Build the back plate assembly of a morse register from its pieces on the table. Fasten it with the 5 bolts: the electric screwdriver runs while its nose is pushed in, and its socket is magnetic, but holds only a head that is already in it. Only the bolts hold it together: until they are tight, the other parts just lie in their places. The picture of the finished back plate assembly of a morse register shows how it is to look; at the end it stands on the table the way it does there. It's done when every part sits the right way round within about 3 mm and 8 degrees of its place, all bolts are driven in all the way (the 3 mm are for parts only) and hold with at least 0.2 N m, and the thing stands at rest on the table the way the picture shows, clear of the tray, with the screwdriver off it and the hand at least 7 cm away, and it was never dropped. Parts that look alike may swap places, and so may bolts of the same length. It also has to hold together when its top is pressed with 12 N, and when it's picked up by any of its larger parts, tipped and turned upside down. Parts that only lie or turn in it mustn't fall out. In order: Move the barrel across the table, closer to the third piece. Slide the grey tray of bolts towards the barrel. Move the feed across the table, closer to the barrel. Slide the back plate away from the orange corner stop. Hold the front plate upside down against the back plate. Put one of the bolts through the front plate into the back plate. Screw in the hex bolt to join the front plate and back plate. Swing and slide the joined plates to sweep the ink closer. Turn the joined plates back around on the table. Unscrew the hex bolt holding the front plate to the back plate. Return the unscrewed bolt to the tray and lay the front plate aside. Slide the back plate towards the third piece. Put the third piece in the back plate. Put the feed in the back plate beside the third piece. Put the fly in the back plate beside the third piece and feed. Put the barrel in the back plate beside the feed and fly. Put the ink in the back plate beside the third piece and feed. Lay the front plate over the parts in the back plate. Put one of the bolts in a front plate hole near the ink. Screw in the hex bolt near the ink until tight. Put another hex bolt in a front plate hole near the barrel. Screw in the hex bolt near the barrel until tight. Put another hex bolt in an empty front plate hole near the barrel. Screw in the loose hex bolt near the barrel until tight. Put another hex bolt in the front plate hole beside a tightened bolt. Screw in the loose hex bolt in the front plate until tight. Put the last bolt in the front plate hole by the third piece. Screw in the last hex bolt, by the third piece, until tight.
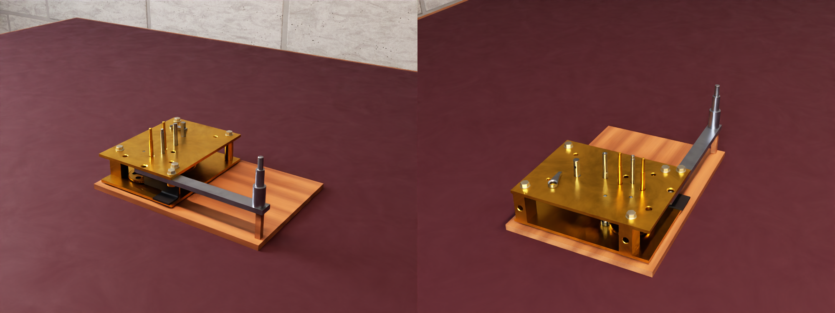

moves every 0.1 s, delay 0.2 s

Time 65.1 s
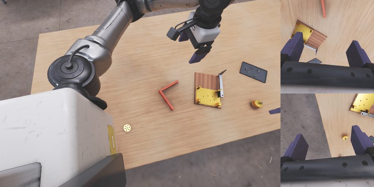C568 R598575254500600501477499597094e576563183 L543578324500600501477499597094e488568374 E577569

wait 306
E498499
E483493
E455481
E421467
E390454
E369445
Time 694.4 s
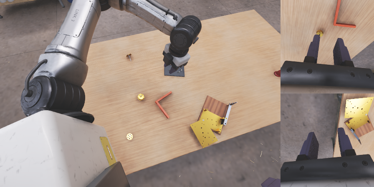C568 R591593215500600501453499588044e586557134 L532605326500600500550500413032e461547364 E562568

B500500577
B500500581
B500500583
B500500584
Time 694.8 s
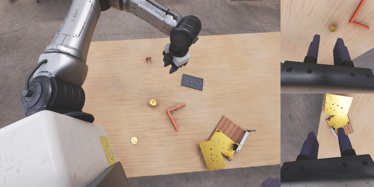C568 R591593215500600501453499588044e586557134 L532605326500600500550500413032e461547364 E562568

B500500584
B500500584
B500500582
B500500580
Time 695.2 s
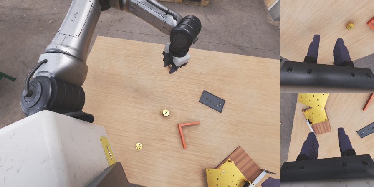C568 R591593215500600501453499588044e586557134 L532605326500600500550500413032e461547364 E562568

B500500577
B500500573
B500500569
B500500563
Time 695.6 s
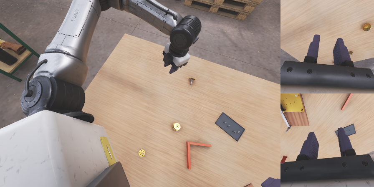C568 R591593215500600501453499588044e586557134 L532605326500600500550500413032e461547364 E562568

B500500557
B500500551
B500500544
B500500536
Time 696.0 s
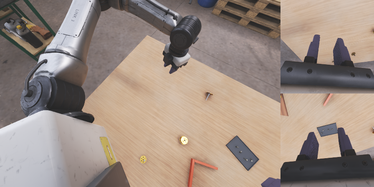C568 R591593215500600501453499588044e586557134 L532605326500600500550500413032e461547364 E562568

B500500528
B500500521
B500500512
hold
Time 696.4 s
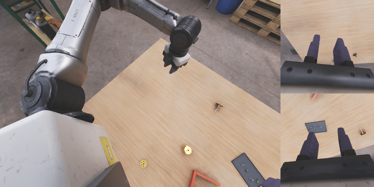C568 R591593215500600501453499588044e586557134 L532605326500600500550500413032e462547364 E562568

hold
hold
hold
hold
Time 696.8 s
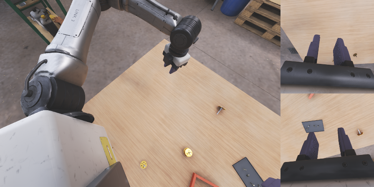C568 R591593215500600501453499588044e586557134 L532605326500600500550500413032e462547364 E562568

hold
hold
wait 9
E490499
E472496
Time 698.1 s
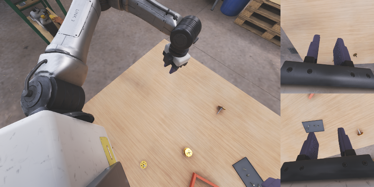C568 R591593215500600501453499588044e586557134 L532605326500600500550500413032e462547364 E562568

E447492
E420488
E394485
E371482
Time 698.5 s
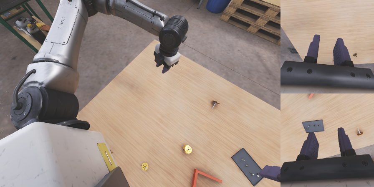C567 R593594227500600501441499581044e599557146 L520605329500600500561500421032e445547357 E554567

E352479
E337476
E327475
E323475
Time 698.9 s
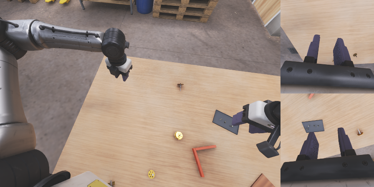C562 R583595277500600501407499538044e631559210 L467607325500600500594500465032e388549309 E523562

E325475
E332476
E344477
E361480
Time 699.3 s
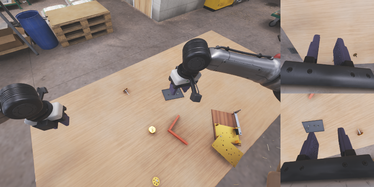C556 R531597321499600500407499464044e610561305 L413609277500600500592500538032e366551211 E479556

E382483
E407487
E434491
hold
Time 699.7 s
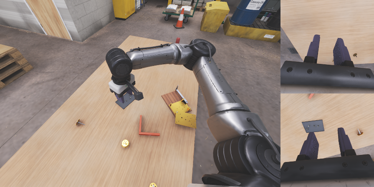C551 R475598323499600500442499418044e550562354 L402610220500600500555500583032e400552140 E446551

hold
hold
hold
hold
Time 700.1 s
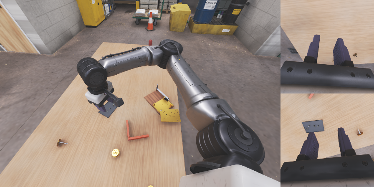C550 R459599317499600500457499410044e528563361 L405611204500600500540500592032e417553124 E436550

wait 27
R506503504500501500500
R513507510500502500500
R523512518500504500500
R531517524500505500500
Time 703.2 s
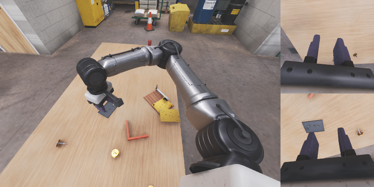C550 R460599317499600500457499410044e529563361 L405611203500600500540500592032e417553124 E435550

R537520527500506500500
R540522528500507500500
R540522528500507500500
R539522528500506500500
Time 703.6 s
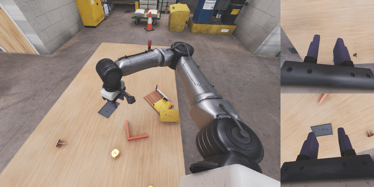C550 R472606327499600500451499413044e545567363 L405611203500600500540500592032e417553124 E435550

R538522529500506499500
R538523530500507499500
R538523530500507500500
R539523528500507500500
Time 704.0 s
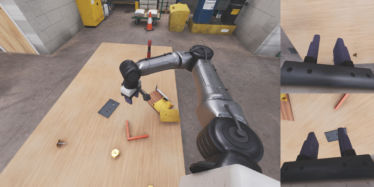C550 R489616339499600500443499418044e568570362 L405611203500600500540500592032e417553124 E435550

R540522527500507500500
R540521527500506500500
R539521528500506500500e535498483
R539522528500507500500
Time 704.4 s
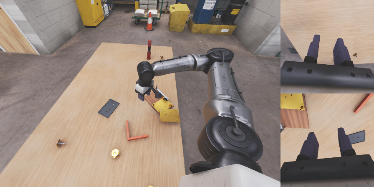C550 R506626351499600499434499424044e587570356 L405611203500600500540500592032e417553124 E435550

R540522528500507500500
R540520528501507500500e525497484
R541520529501507500500
R540520529500506500500
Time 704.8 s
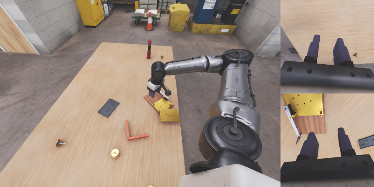C550 R522634363499600499428499431044e600567349 L405610203500600500540500592032e417552123 E435550

R539519528500506499500
R535517525500506500500e511500492
R528514520500505500500
R519510514501503500500
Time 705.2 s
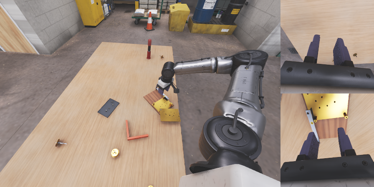C550 R539642376499600499421499438044e608565344 L405609203500600500540500592032e417552123 E435550

R510506508
hold
R500500500
hold
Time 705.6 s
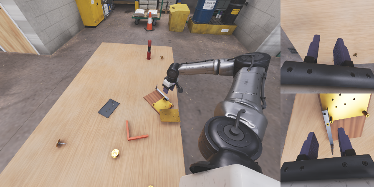C550 R549648382499600500418499442044e610566342 L405611203500600500540500592032e417553124 E435550

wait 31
R499501501500500500482
R496505505
R492510510
R489515515
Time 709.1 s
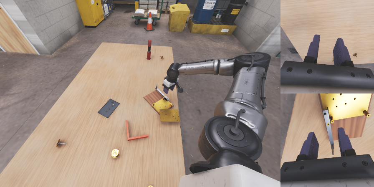C550 R548648383499600500418499442044e610566342 L405611203500600500540500592032e417553124 E435550

R487517517
R488518517
R490517515500500500500
R493515510
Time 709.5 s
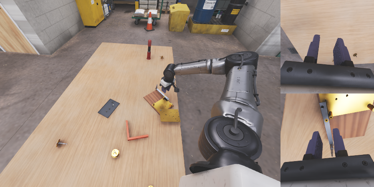C550 R544654388499600500418499442026e603568347 L405611203500600500540500592032e417553124 E435550

R497513505
R499513502
R500513501
R500513501
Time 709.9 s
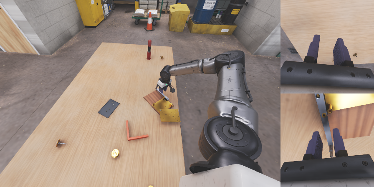C550 R541661393499600500418499442026e596570352 L405611203500600500540500592032e417553124 E435550

R500513500
R500513499
R500511499
R499506500
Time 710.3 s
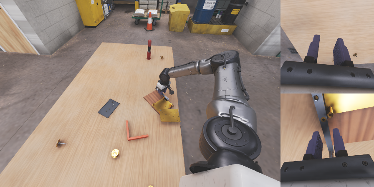C550 R541666393499600500418499442026e593571353 L405611203500600500540500592032e417553124 E435550

R500502500
hold
R500500500500500500474
hold
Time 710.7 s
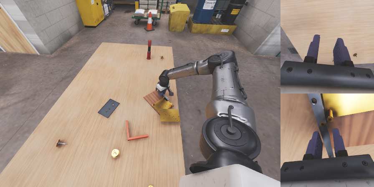C550 R541669393499600500418499442026e591572354 L405611203500600500540500592032e417553124 E435550

hold
hold
hold
hold
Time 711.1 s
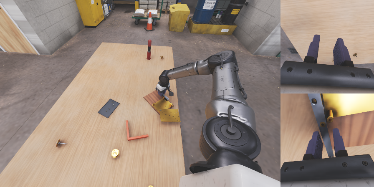C550 R541669393499600500418499442026e591572354 L405611203500600500540500592032e417553124 E435550

hold
hold
hold
hold
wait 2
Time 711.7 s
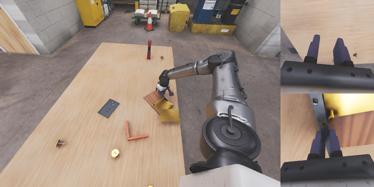C550 R541669393499600500418499442014e591572354 L405611203500600500540500592032e417553123 E435550

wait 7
R499500501
R498500507500498500500
R496500515500496500500
R493500523500494500500
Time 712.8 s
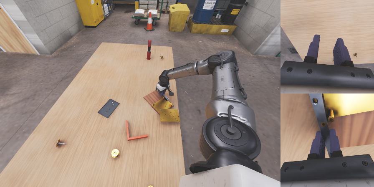C550 R541669393499600500418499442014e591572354 L405611203500600500540500592032e417553124 E435550

R490500525500494500500
R488500523501493500500
R486500521501492500500
R484500520501491500500
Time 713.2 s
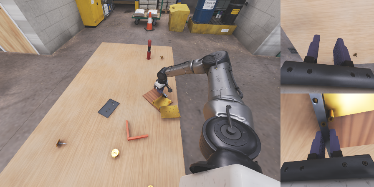C550 R538669401499600499424498435014e586573356 L405611203500600500540500592032e417553124 E435550

R483501519501490500500
R482501517501490500500
R481501516501490500500
R479501515501489500500e476504506
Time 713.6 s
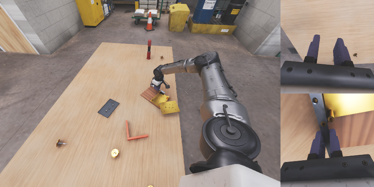C550 R532669408500600498433499426014e578576359 L405611203500600500540500592032e417553124 E435550

R478500514501489501500
R476500513501489501500
R477499512501489501500
R477499512501489501500
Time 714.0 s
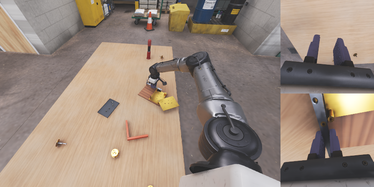C550 R525669413500600498445499416014e569577361 L405610203500600500540500592032e417553124 E435550

R477499511501489501500
R477499510501489501500
R477500509501489501500
R477500509501489501500
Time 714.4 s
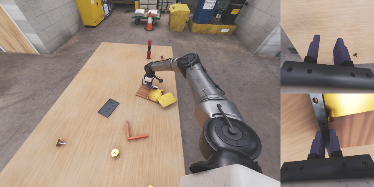C550 R516669417500600498459498409014e560580363 L405610203500600500540500592032e417552124 E435550

R475500507501488501500
R475500506501488501500
R475501506501488501500
R475501505501488501500
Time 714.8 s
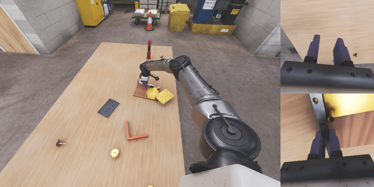C550 R507669420501600498475498403014e550583363 L405610203500600500540500592032e417552124 E435550

R475501504501488501500
R474501502501488501500
R473500500501488501500
R474500498501488501500
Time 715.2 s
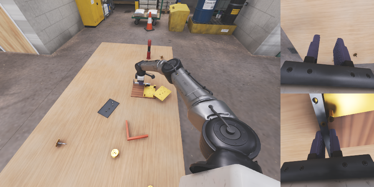C550 R499669421501600499491499400014e540587362 L405610203500600500540500592032e417552124 E435550

R475500497500488501500
R475500496500488501500e479502495
R475500494500488501500
R475499491500487501500
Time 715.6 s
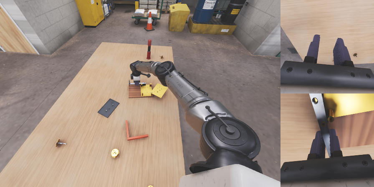C550 R489669420501600499508499400014e532589360 L405610203500600500540500592032e417552124 E435550

R478499488500486501500
R481499486500486501500
R485499485500487501500
R489499482500486501500
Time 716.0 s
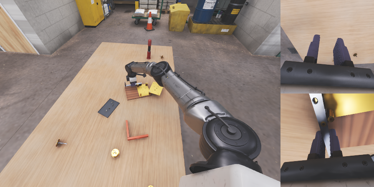C550 R481669416501600499527499404014e526589359 L405610203500600500540500592032e417552124 E435550

R493499481500485501500
R498499480500485501500
R504499480500485501500
R509499481499484500500
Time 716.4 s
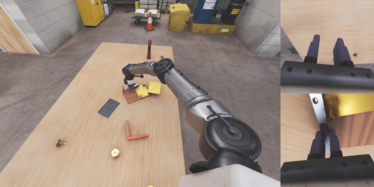C550 R477669408501600500545499411014e530586360 L405610203500600500540500592032e417552124 E435550

R513500482499484500500
R515500484500485500500e520491503
R517500486500485500500
R518500488500485500500
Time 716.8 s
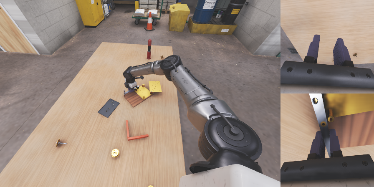C550 R480669400500600500564500423014e538583362 L405610203500600500540500592032e417553124 E435550

R519501489500485499500
R520500489500485499500
R521501489500485499500
R521500490500485500500
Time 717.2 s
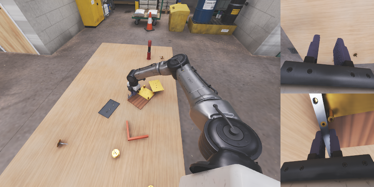C550 R486670394500600500579500439014e547581363 L405612203500600500540500592032e417553124 E435550

R521499491499484500500
R521499492500484499500
R521500492500485499500
R520499492500485500500
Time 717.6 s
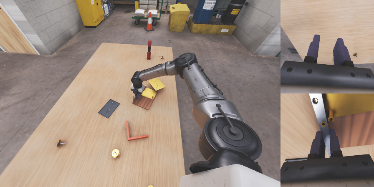C550 R494670390500600500591500459014e556580363 L405612203500600500540500592032e417553124 E435550

R521499493500485500500
R520499494500486500500
R517499495500489499500
R510499498500494499500
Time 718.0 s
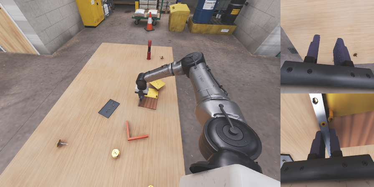C550 R502670386500600500598500479014e564578362 L405612203500600500540500592032e417553124 E435550

hold
hold
hold
hold
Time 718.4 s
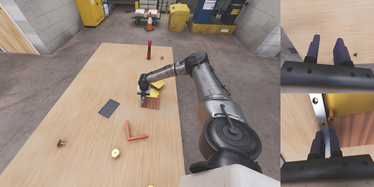C550 R505670384500600500599500487014e568578362 L405612203500600500540500592032e417553124 E435550

hold
R502500502500499500514
R502500502500499500512
hold
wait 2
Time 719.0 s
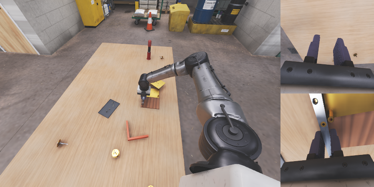C550 R505670384500600500599500487020e568578362 L405612203500600500540500592032e417553124 E435550

R500500500
R500497500
R500490501
R500483500
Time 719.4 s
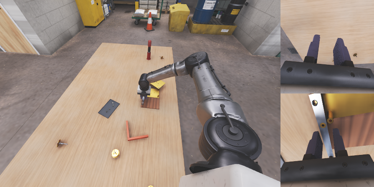C550 R505670385500600500599500488026e568578362 L405612203500600500540500592032e417553124 E435550

R500478500
R501477503500501500518
R502477509
R502477516
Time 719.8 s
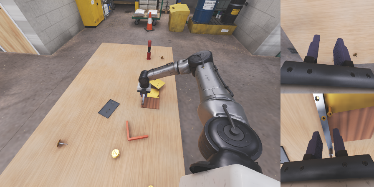C550 R505663385500600500599500487026e571576361 L405612203500600500540500592032e417553124 E435550

R502478523
R503480525
R503485520
R502489513
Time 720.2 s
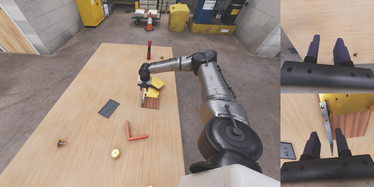C550 R506653392500600500599500487039e574574361 L405612203500600500540500592032e417553124 E435550

R501495506
hold
hold
hold
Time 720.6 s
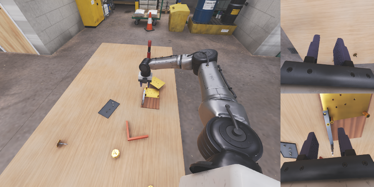C550 R507649397500600500599500487044e573573361 L405612203500600500540500592032e417553124 E435550

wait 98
R500497499502500499500 L500496500
R499491496505500499500 L500487501
R499487491509500499496 L499476501
R498488486515500498500 L500464499
